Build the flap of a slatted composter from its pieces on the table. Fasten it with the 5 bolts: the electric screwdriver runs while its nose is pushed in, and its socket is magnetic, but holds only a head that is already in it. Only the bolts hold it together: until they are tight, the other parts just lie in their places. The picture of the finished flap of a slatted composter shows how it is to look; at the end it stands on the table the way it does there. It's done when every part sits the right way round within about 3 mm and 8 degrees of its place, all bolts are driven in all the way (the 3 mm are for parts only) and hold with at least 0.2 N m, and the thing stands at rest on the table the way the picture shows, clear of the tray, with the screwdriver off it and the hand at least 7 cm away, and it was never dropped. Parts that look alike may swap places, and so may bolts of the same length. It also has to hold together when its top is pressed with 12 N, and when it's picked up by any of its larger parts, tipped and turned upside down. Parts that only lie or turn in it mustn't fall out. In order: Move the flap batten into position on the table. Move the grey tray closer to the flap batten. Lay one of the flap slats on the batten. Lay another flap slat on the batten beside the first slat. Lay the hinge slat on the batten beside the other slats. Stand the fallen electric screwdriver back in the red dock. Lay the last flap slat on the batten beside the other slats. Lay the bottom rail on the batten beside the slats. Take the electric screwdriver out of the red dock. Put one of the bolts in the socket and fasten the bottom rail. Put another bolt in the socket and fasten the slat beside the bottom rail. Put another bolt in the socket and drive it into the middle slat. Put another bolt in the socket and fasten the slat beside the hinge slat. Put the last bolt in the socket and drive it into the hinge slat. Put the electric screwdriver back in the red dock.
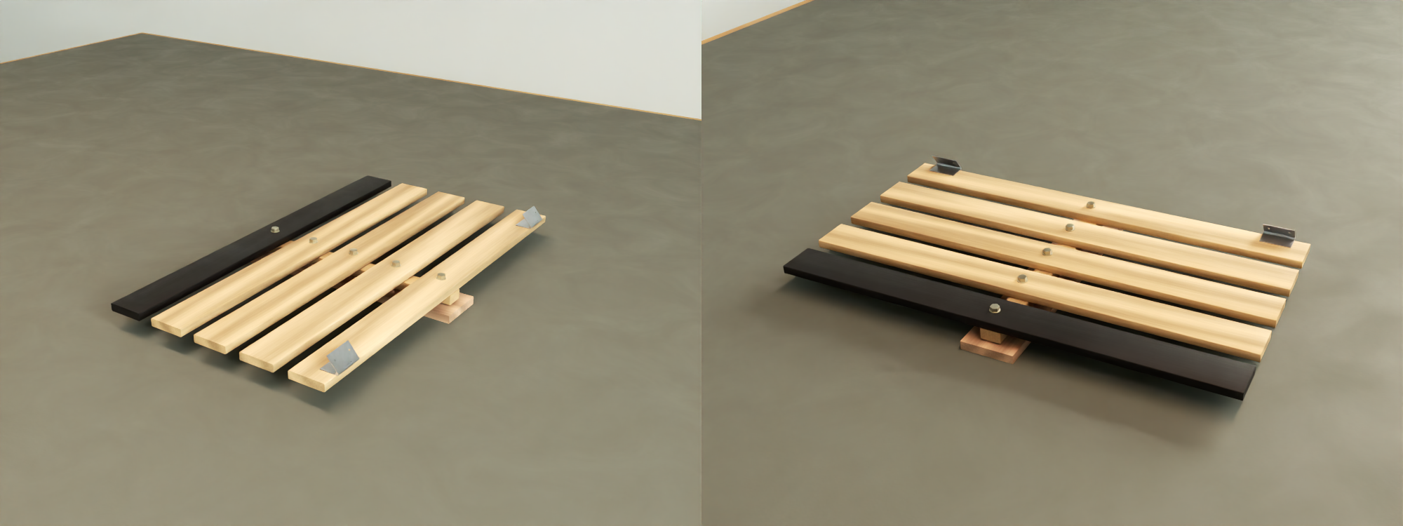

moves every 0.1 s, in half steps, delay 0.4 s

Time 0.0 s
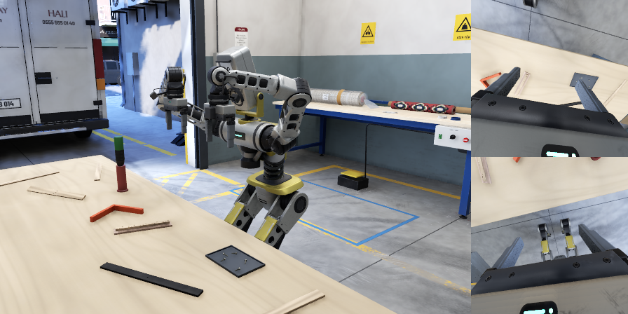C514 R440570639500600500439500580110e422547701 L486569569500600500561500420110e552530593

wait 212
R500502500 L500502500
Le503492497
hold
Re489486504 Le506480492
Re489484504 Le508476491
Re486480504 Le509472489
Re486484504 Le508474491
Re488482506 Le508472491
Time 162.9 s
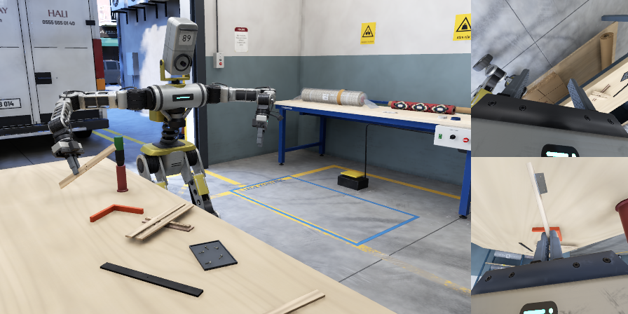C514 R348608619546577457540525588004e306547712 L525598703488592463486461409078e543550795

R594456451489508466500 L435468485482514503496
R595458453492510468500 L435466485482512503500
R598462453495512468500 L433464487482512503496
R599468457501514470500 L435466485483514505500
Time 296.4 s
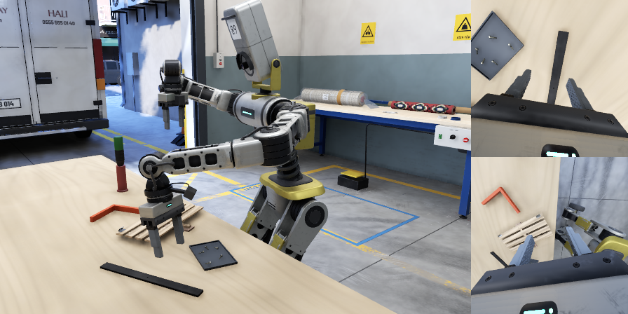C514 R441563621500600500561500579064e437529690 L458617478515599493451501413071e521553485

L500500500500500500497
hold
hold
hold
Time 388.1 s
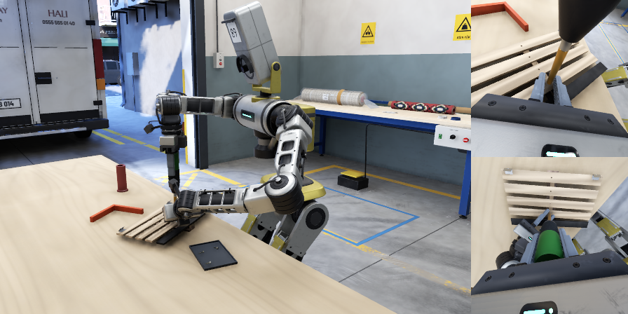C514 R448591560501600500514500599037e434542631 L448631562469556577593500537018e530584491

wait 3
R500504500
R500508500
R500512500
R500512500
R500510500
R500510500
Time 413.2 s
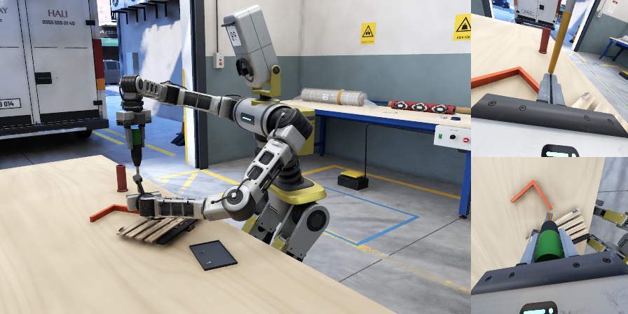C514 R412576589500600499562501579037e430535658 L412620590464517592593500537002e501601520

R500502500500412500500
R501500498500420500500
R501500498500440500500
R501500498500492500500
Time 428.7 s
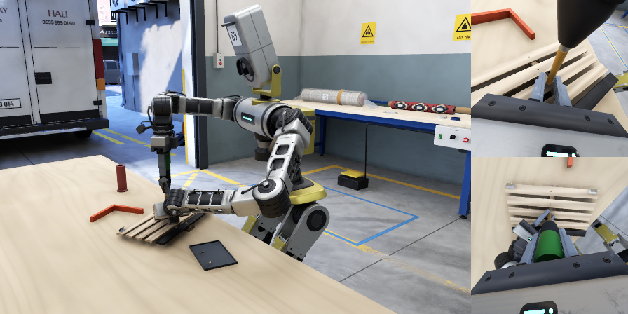C514 R440592565500600499514501599037e432542637 L440631566469555577593500537018e522588494

R500516500
hold
R499514502
hold
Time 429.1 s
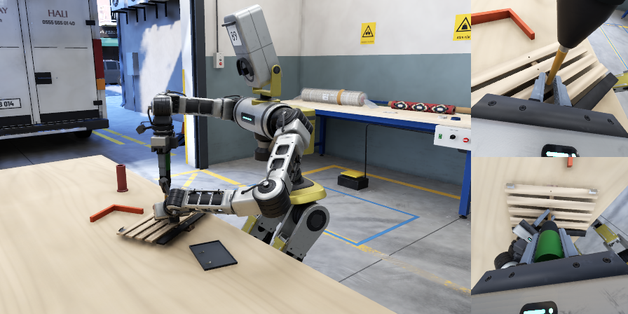C514 R440592565499600499514501599037e432542637 L440631566469555577593500537018e522588494

hold
hold
hold
hold
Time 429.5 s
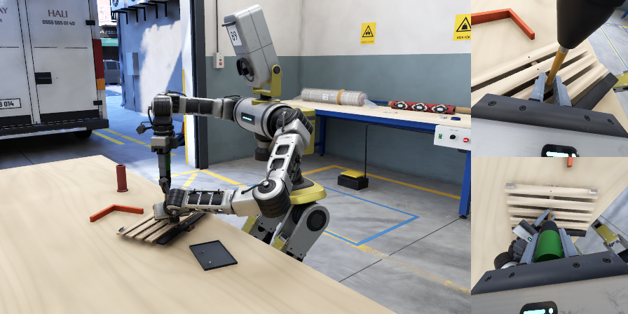C514 R440592565499600499514501599037e432543637 L440631566469555577593500537018e522588494

hold
R500514500
hold
hold
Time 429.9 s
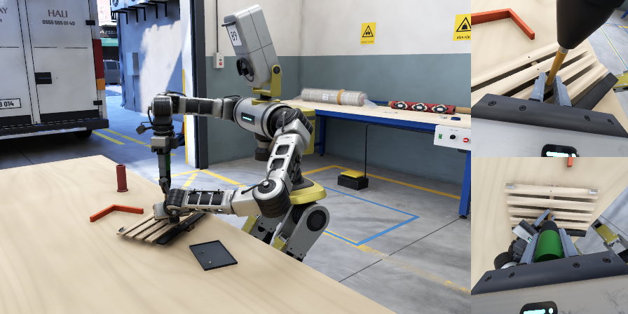C514 R440592565500600499514501599037e432543637 L440631566469555577593500537018e522588494

R499514502
hold
hold
R500514500
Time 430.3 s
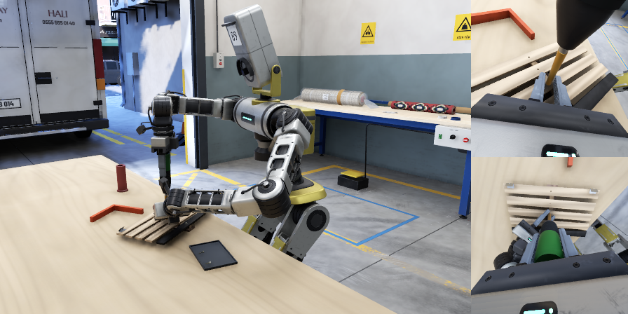C514 R440593565499600499514501599037e432543637 L440631566469555577593500537018e522588494

hold
hold
hold
hold
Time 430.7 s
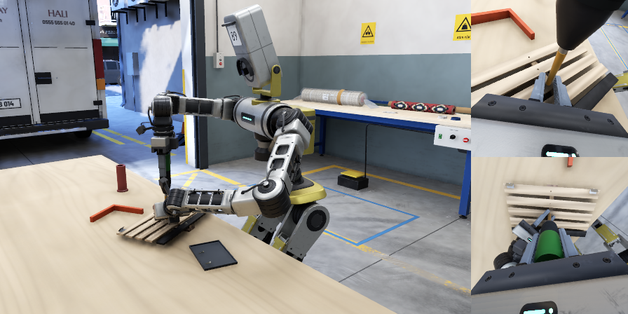C514 R440593565500600499514501599037e432543637 L440631566469555577593500537018e522588494

R499514502
hold
hold
R500514500
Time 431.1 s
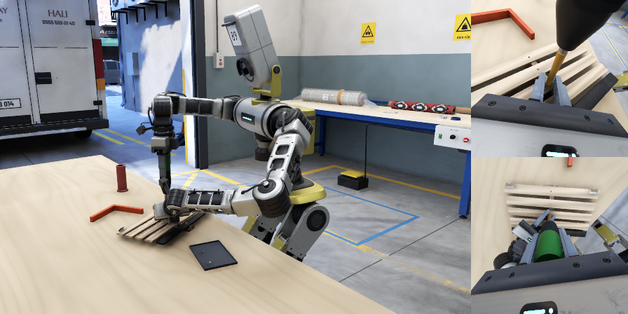C514 R440593565499600499514501599037e432543637 L440631566469555577593500537018e522588494

hold
hold
R499514502
hold
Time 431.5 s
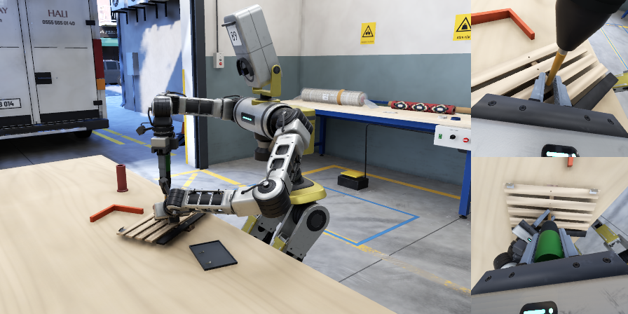C514 R440593565500600499514501599037e432543637 L440631566469555577593500537018e522588494

hold
hold
hold
hold
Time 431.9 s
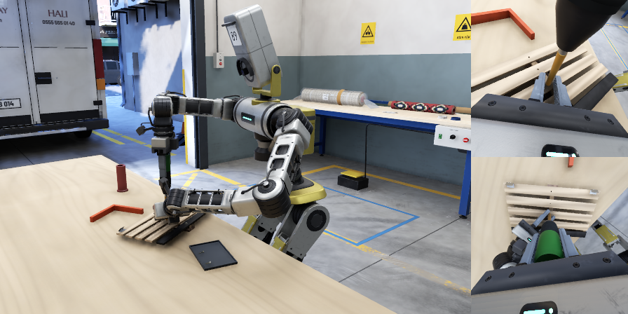C514 R441593565499600499513501599037e432543637 L440631566469555577593500537018e522588494

hold
hold
hold
hold
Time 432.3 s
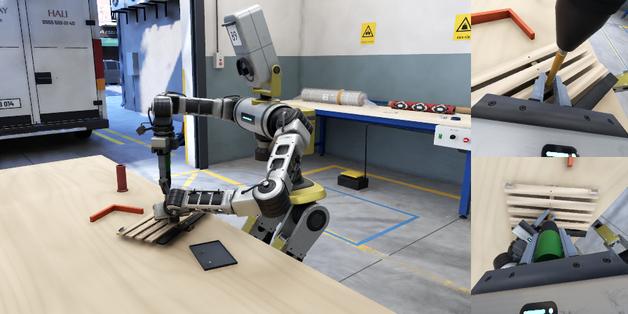C514 R440593565499600499514501599037e432543637 L440631566469555577593500537018e522588494

hold
hold
hold
hold
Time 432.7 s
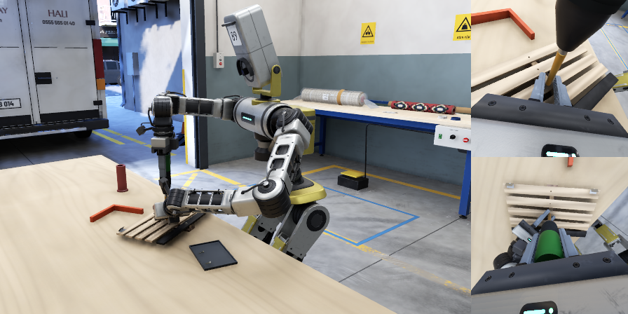C514 R440593565499600499514501599037e432543637 L440631566469555577593500537018e522588494

hold
hold
hold
hold
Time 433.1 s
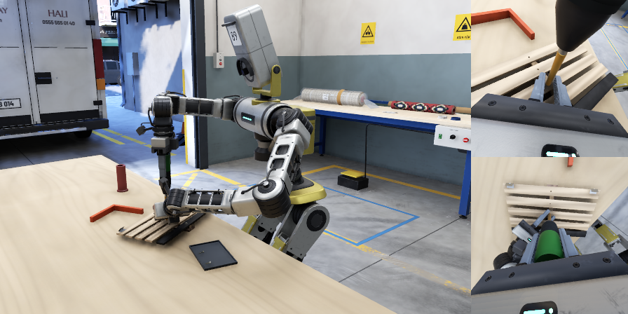C514 R440593565499600499514501599037e432543637 L440631566469555577593500537018e522588494

hold
hold
hold
hold
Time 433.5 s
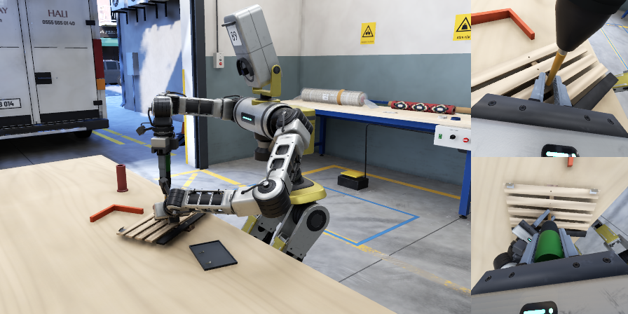C514 R440593565499600499514501599037e432543637 L440631566469555577593500537018e522588494

hold
hold
hold
hold
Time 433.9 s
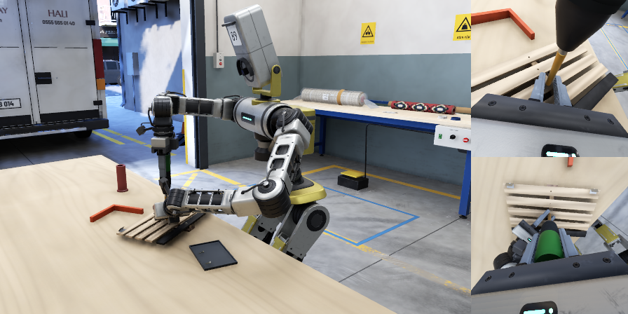C514 R440593565499600499514501599037e432543637 L440631566469555577593500537018e522588494

hold
hold
hold
hold
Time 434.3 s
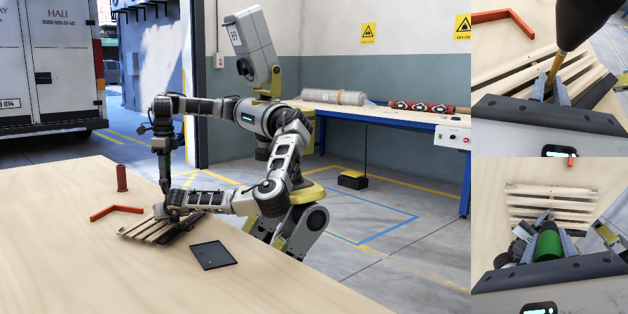C514 R440593565499600499514501599037e432543637 L440631566469555577593500537018e522588494

hold
hold
hold
R497510500
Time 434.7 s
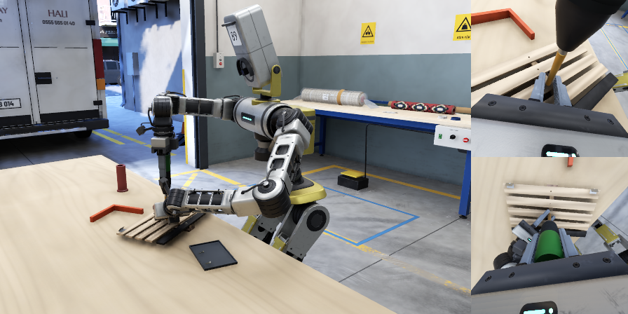C514 R440593565499600499514501599037e432543637 L440631566469555577593500537018e522588494

R497498500
R498484499
R500468500
R500458500 L505502494
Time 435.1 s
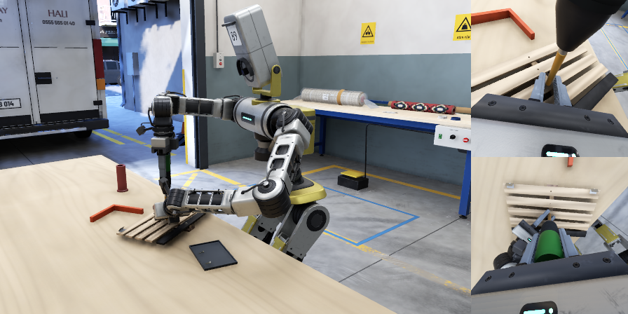C514 R440593565499600499514501599037e432543637 L440631566469555577593500537018e522588494

R500462500 L511490480
R500476500 L515476466
R500486500 L521464452497504500500
R495490503 L526468449493510499500
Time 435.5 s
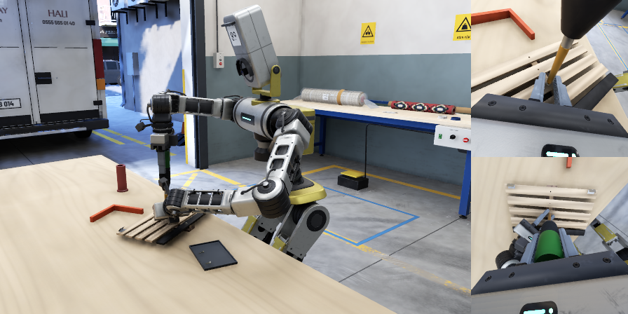C514 R440589565500600499514501599037e432542637 L439631566469555577593500537018e522588494

R483488515 L529482452484522500500
R465480531 L537496455477536499500
R448472548 L542506452469546500500
R435466558 L549512447462554500500
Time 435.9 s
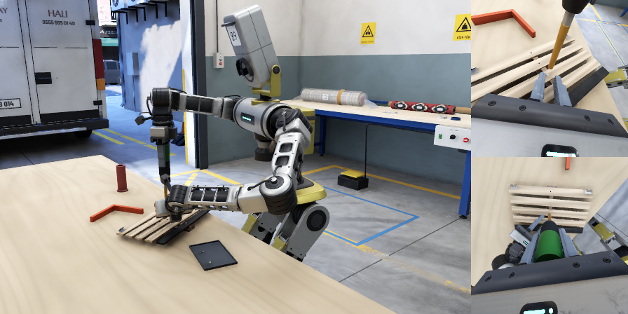C514 R440584565500600499514501599037e433539636 L443625558470557577593500536018e526585491

R430464564e493486556 L554516441456562500500
R429464561 L553518435455568505500
R430466557 L552520429454570509500e489470494
R438470548 L551518428456570516503
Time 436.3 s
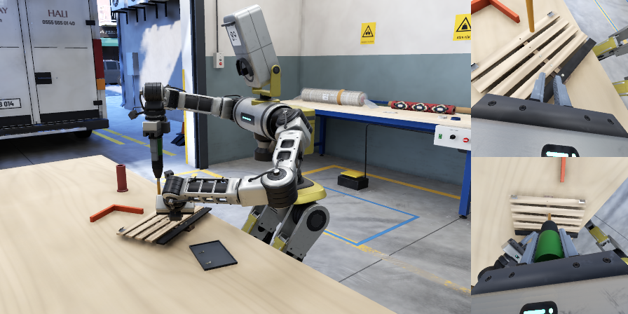C514 R432580572500600499514501599037e431538642 L451625547490571570599505509018e526579489

R455478536 L548514431458568523500
R474486523 L545512436464566525495
R490492510 L536510439470558524500
R497496503 L530510447474550523500
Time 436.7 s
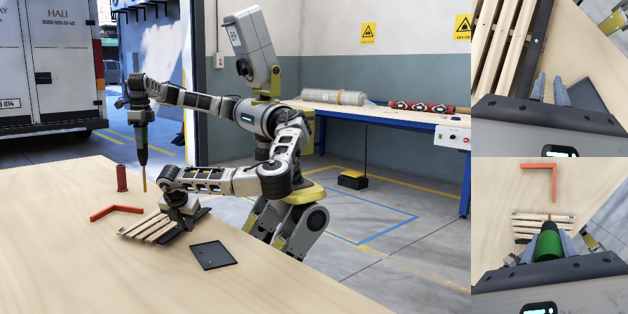C514 R417573585500600499514501599037e430536653 L462628533514590542591505459018e523574487

L524508461478542518500
L518506471484532513500
L512504479490520510500
L507502485493512505503
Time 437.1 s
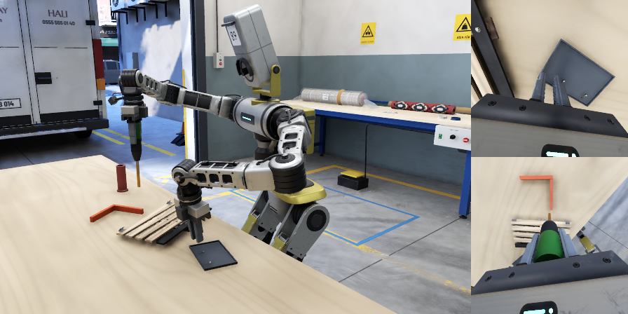C514 R412571589500600499514501599037e430535657 L471630520509599513563504422015e530569484

L502500494496506502500
L500500500499502502496
hold
hold
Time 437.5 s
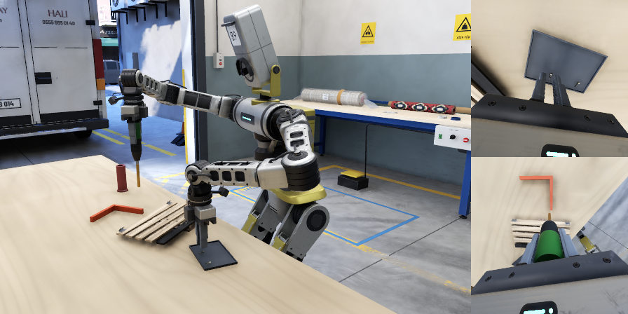C514 R412571589500600500514500599037e430535657 L474632514501600501545500411015e538567483

hold
hold
hold
hold
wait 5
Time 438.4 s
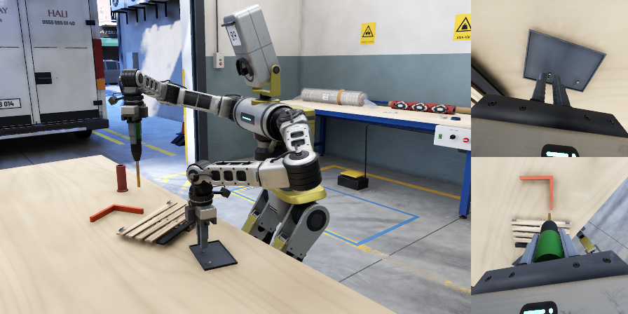C514 R412571589500600500514501599037e430535657 L474632514500600500543500410015e539567483

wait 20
L500502500
L501512498500502500500
L503522500500506500500
L502522501
L502518501
L502512501500502500500
L500508500
L500504500500500500500
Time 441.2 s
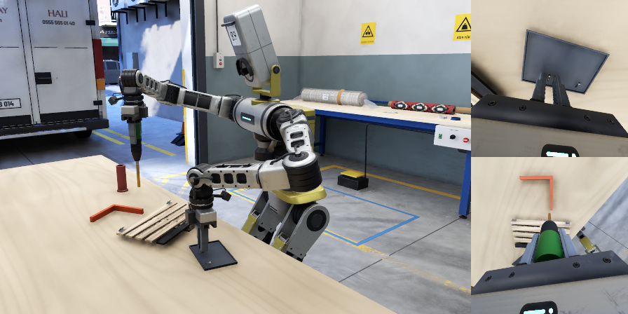C514 R412571589500600500514501599037e430535657 L475635514500600500541500409015e539567483

hold
hold
hold
hold
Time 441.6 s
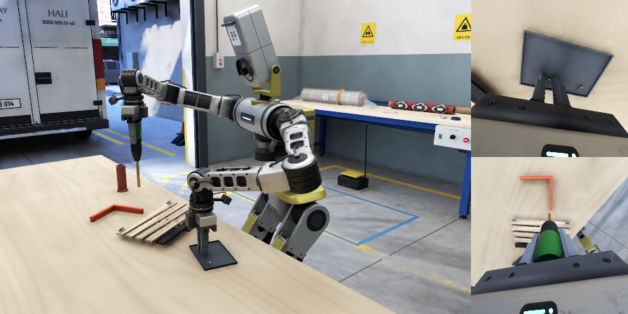C514 R412571589500600500514501599037e430535657 L475637514500600500540500408015e539568483

hold
hold
hold
L500500500500500500486
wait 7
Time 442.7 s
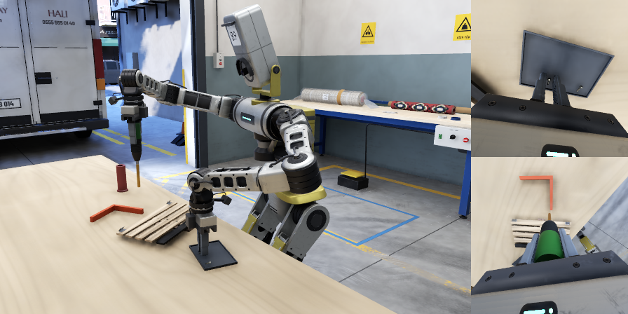C514 R412571589500600500514501599037e430535657 L475637514500600500540500409013e539568483

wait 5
L504498501
L507496504
L507500504
L504504501500500500514
L503504500500500500508
hold
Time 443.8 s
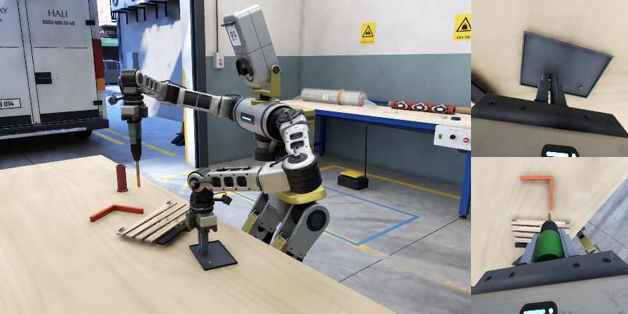C514 R412571589500600500514500599037e430535657 L475637514500600500540500408006e539568483

hold
L498500499
L493498496
L487498494
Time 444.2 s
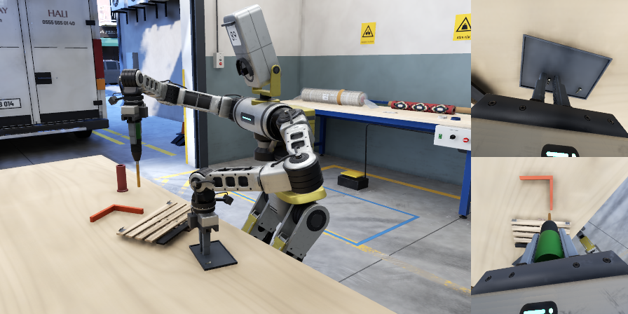C514 R412571589500600500514501599037e430535657 L476637514500600500540500408014e540568483

L485500496500500500503
L488500496
L493502496500500500495
hold
hold
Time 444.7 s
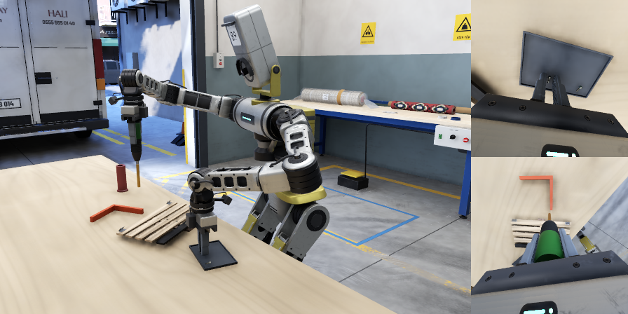C514 R412571589500600500514500599037e430535657 L475637513500600500540500409014e539568483

hold
hold
hold
hold
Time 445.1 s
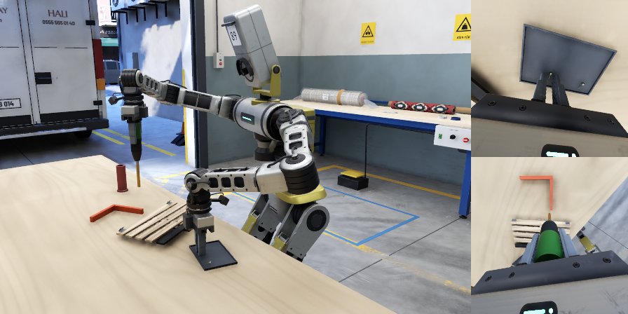C514 R412571589500600500514501599037e430535657 L473637513500600500540500408012e537569483

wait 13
L497500500
hold
hold
hold
hold
L500500500500500500488
hold
hold
hold
hold
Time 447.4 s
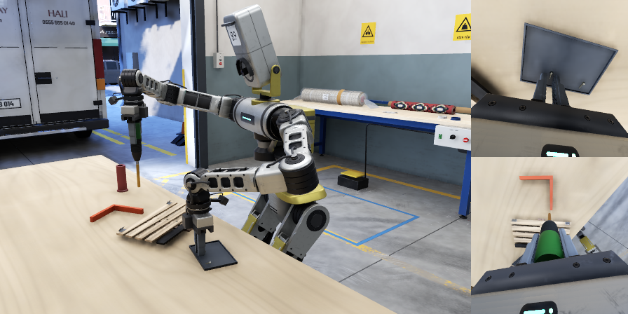C514 R412571589500600500514501599037e430535657 L473637513500600500540500408012e537569483

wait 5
L500492500
L500474500e500484497
L494462511504494495500
L483466527512484489500
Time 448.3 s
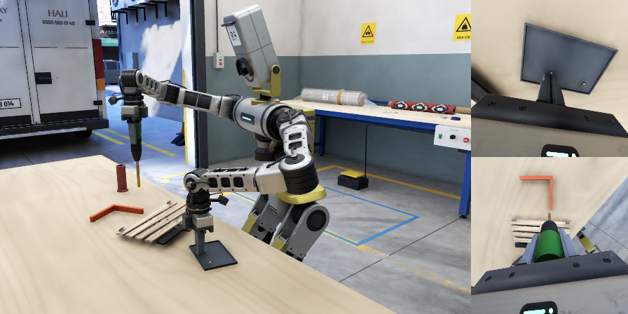C514 R412571589500600500514501599037e430535657 L473637513500600500540500408002e537569483

L469476544520472482500
L455486561526462475500
L445492577531456468500
L439494587535450467500
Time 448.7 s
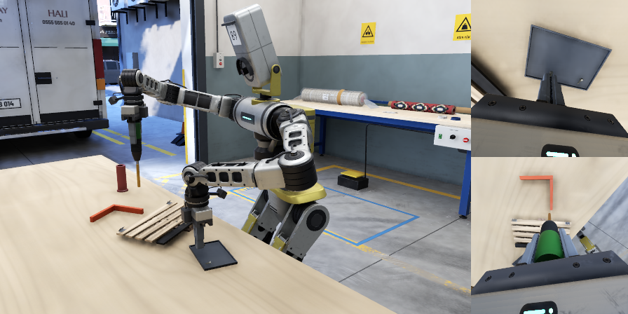C514 R412571589500600499514501599037e430535657 L472632514502600502543501410002e536567483

L437492593538448466500
L431492594541446469500e432528543
L426492594543446473500
L421490593545446480500
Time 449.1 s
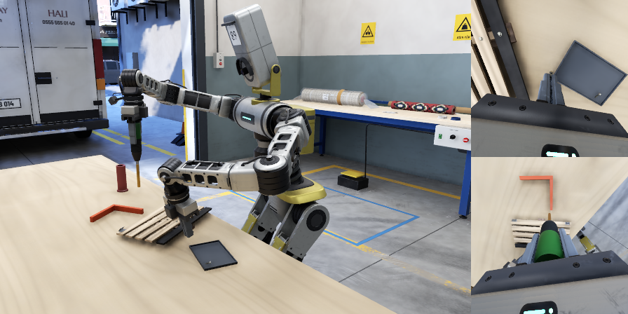C514 R412571589500600500514500599037e430535657 L462629528518595525568506427002e521571487

L423488595550446486500
L423486592552446493500
L422486589552446499500
L421484585551446500500e506554533
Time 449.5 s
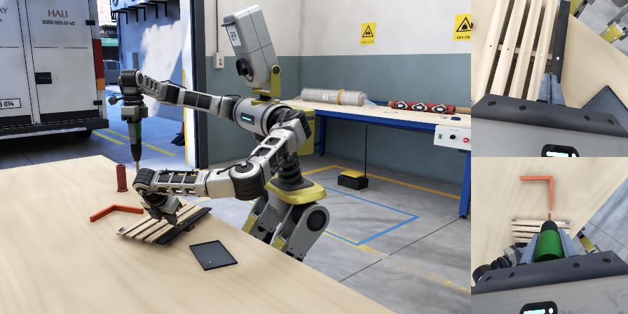C514 R412571589500600500514500599037e430535657 L447627549522577560592505460002e506577497

L422486576548448501500
L431486565542454503500
L443488557534462502500
L454490550524472502500
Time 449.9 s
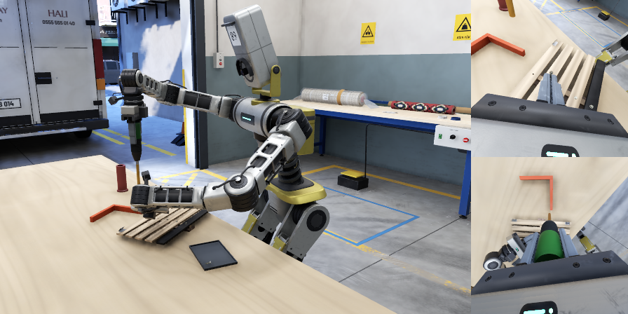C514 R412571589500600500514501599037e430535657 L431624568497548588600506500002e503588505

L465494543516482503500
L475494537507490504500
L486496530
hold
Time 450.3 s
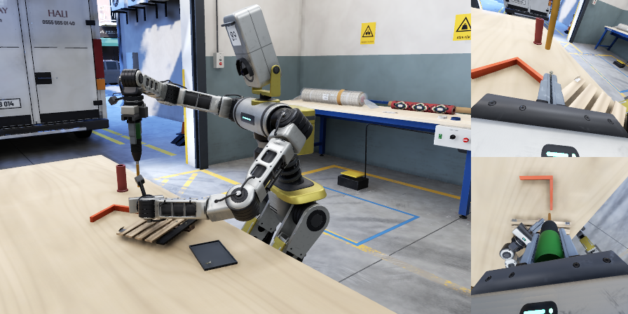C514 R412571589500600500514500599037e430535657 L417621582469522593595501531002e503599514

L499500504500500500500
hold
hold
hold
